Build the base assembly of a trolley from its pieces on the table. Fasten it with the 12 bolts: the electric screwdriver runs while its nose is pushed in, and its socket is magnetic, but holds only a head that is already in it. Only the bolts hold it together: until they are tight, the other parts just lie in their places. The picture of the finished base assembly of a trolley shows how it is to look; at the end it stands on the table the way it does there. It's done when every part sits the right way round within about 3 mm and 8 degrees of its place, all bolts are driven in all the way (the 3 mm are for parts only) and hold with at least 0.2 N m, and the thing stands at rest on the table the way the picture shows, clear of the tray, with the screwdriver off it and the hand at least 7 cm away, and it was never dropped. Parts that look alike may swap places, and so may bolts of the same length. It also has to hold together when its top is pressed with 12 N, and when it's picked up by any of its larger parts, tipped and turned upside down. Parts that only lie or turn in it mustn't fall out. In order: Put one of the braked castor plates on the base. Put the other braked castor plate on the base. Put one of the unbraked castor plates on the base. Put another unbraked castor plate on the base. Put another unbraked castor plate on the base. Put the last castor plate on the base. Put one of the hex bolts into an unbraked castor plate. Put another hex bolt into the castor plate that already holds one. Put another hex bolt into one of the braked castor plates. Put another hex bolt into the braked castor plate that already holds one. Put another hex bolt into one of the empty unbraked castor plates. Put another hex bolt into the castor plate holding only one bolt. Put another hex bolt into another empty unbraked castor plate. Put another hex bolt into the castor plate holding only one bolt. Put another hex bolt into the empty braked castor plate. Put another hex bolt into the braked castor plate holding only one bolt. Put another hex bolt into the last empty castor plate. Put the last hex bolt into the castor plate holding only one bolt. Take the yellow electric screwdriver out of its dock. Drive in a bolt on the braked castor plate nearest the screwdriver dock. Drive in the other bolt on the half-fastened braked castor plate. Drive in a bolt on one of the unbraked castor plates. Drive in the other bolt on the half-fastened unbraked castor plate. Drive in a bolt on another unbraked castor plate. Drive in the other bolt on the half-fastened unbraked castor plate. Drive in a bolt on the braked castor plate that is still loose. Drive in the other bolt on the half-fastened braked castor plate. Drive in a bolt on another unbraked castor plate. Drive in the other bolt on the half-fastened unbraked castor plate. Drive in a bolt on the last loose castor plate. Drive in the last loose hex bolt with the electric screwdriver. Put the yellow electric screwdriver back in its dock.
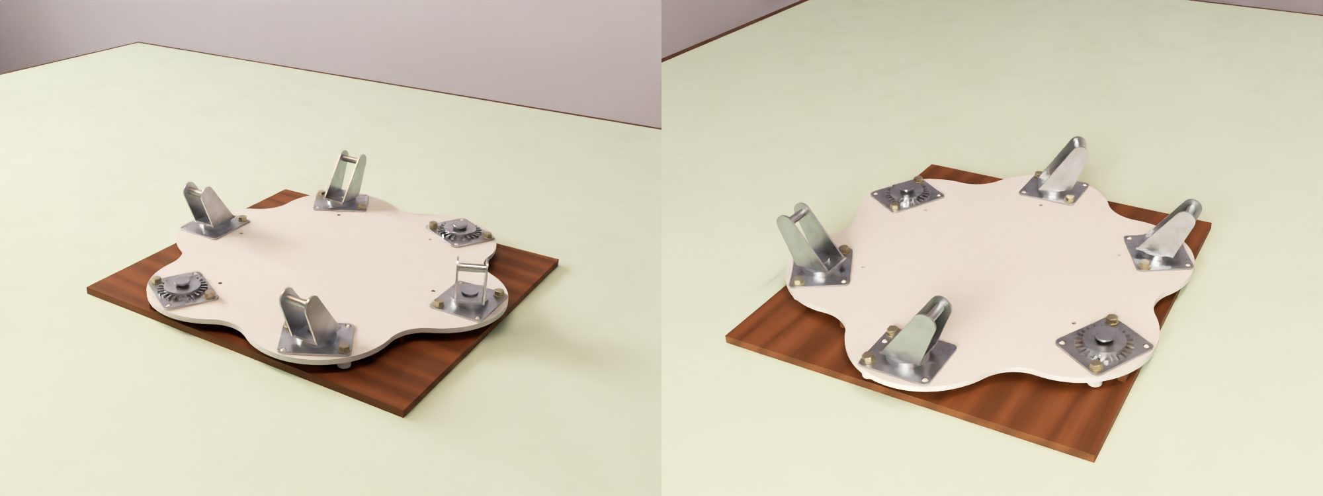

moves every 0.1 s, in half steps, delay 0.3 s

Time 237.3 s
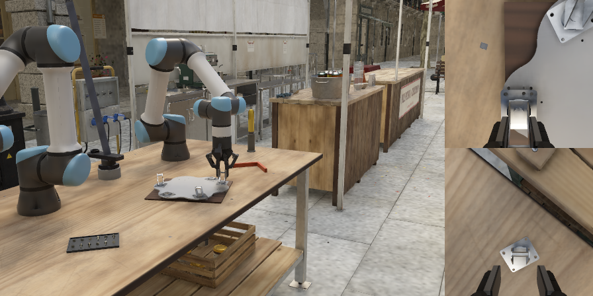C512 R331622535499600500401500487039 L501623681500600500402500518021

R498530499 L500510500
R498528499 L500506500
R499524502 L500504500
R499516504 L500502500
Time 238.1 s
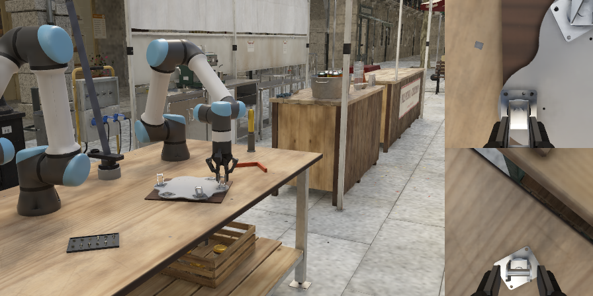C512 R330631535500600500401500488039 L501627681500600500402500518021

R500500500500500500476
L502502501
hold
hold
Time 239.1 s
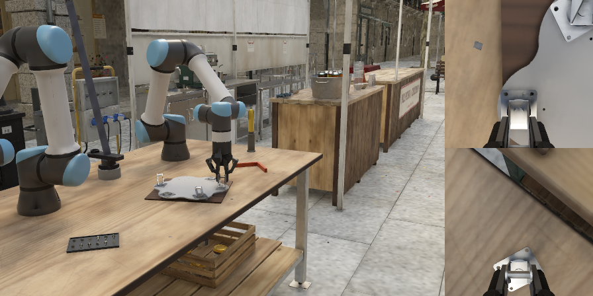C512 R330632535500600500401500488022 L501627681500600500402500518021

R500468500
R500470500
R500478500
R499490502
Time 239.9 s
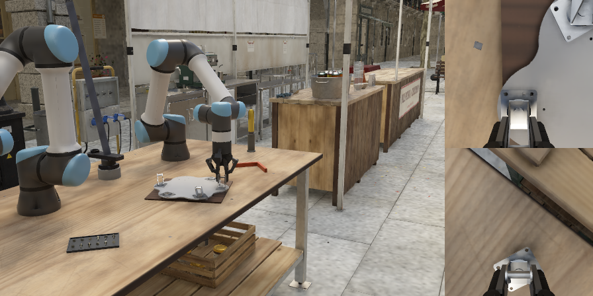C512 R330625535500600500401500488022 L501627681500600500402500518021

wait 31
R500496500 L500502500500500500517
R501486498
R501470498
R503452505500498500500
R510442516500492500500 L500498500
R523452535502484501500 L502490501
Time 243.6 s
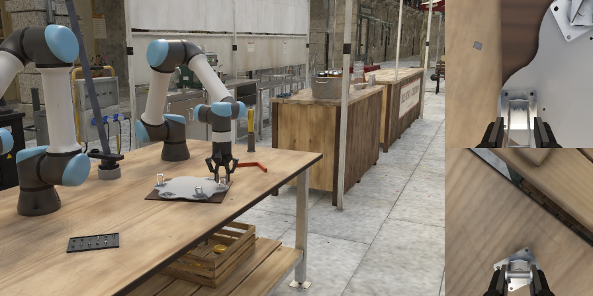C512 R330623535500600500401500488022 L501628681500600500402500519040

R536466553502476501500 L503480500
R549482572500468500500 L501466498
R557492584501464498500 L500454503
R561498590503462500500 L500446516500494500500
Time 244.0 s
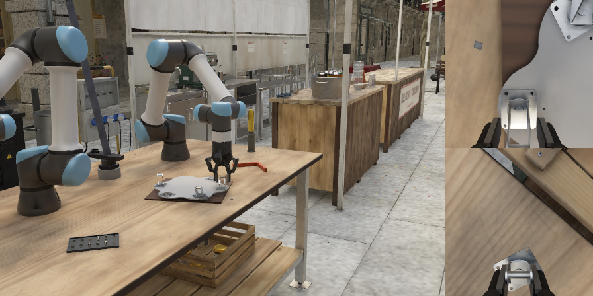C512 R333613539500600499402500482022 L501627681500600500402500519039

R561500590502462501500 L503446531502488501500
R559502588502462501500 L509454552502482501500
R558504587503462500500 L515464570500474500500
R556502589501462498500 L521470585500468500500
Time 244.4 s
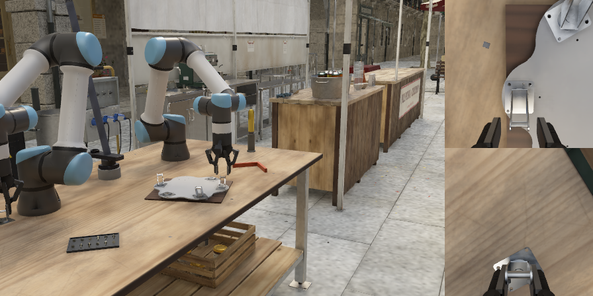C512 R345610556500600499410500457022 L501618682500600500401500517039

R555498587501462498500 L523474592503466500500
R556496586503462500500 L520472598503466500500
R557498584503462500500 L519468599500464500500
R560498581501462498500 L519468596500464500500
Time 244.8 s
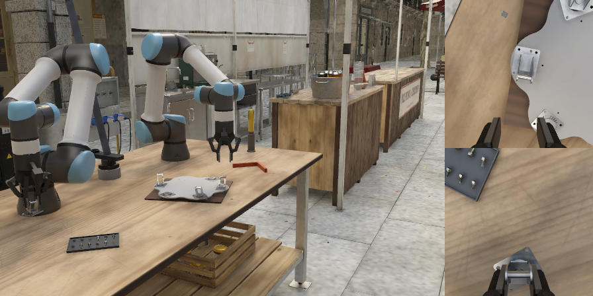C512 R358611576499600499426499433022 L504609696500600499400500498039

R562498582501462498500 L518468593503466500500
R562498585503462500500 L515468591503466500500
R562500585501462498500 L514468590502464501500
R559500585501462498500 L517466589502464501500
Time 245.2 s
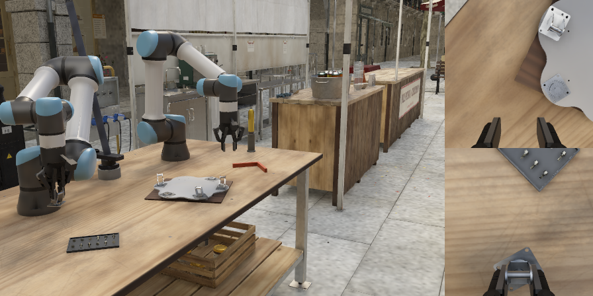C512 R371610594499600499448499415022 L509602718500600499404500472039

R557500584501460498500 L520466592503466500500
R556502580501462498500 L521470593503466500500
R557502581501462498500 L523472594502464501500
R559500585501462498500 L521474593502466501500
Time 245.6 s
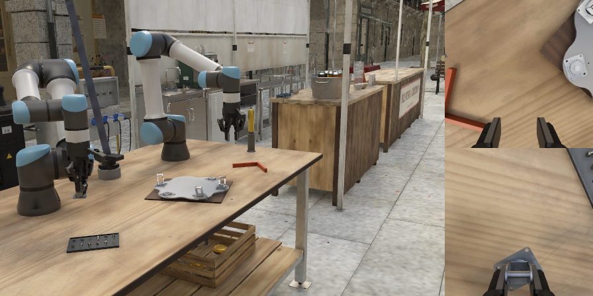C512 R384611612499600499475499403022 L512595738500600499415499447039

R559498591503462500500 L518476593503466500500
R558502590503462500500 L516478584503470500500
R558504587503462497500 L514478571503474500500
R560502587503462497500 L509484552502482501500
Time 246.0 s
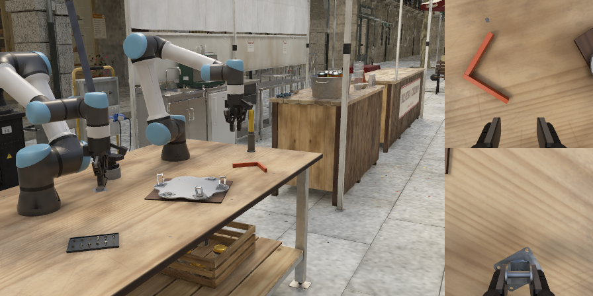C512 R397611630499600499504499400022 L517589758500600499432499427039

R565498585504462498500 L506492531502490501500
R565500588503462500500 L504498514
R564502589503462500500 L502500504501498498500
R564502589503462497500
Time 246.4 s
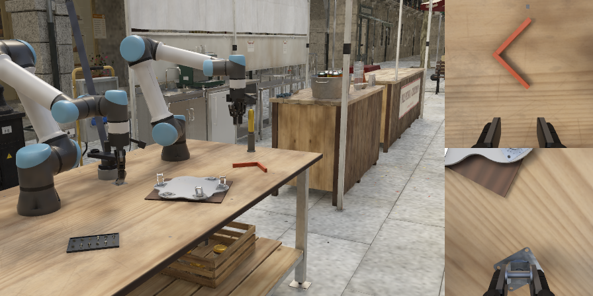C512 R410611649500600499532499405022 L520585774500600499447499415039

R565502588504462498500
R565500588503462500500 L500500500
R563498587503462500500
R563498587503462497500
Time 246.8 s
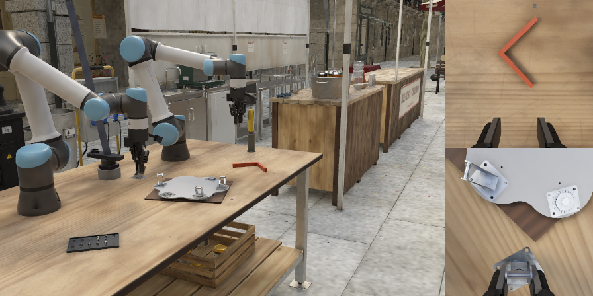C512 R424611668499600499558499419022 L521584775501600500449500414039

R562500582504462498500
R559500585503462500500
R559500588501462498500
R559500585501462498500
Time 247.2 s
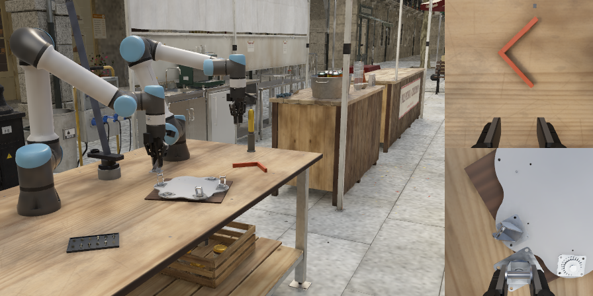C512 R437611687499600499579500439022 L521584775501600500449500414039

R556504580503466500500
R549518567504472498500
R540532552503478497500
R524542530501488498500
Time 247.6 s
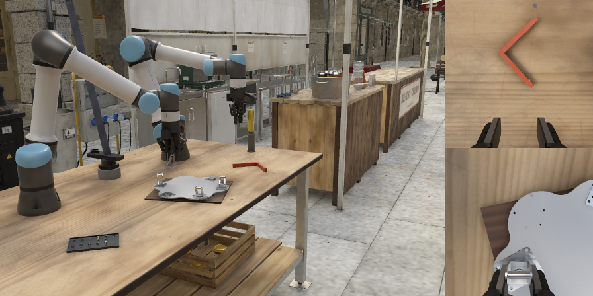C512 R450611706499600499594500465022 L521584775501600500449500414039

R510546513501496498500
R505536504
R503522500
R501510498500500500500
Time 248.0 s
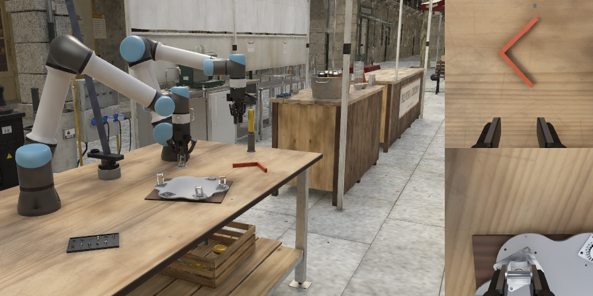C512 R458616717499600499598501481022 L521584775501600500449500414039

R501504498
hold
hold
hold
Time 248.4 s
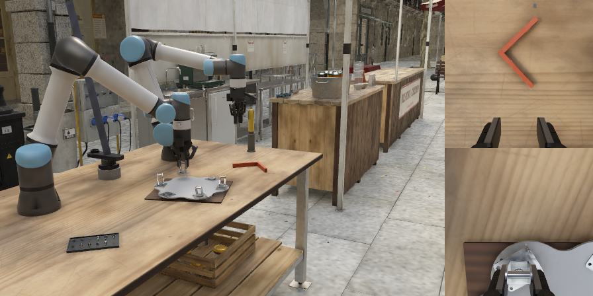C512 R459622718500600500598500481022 L521584775501600500449500414039

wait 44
R500504500
R500510500
R498514499
R500514497
R501514498
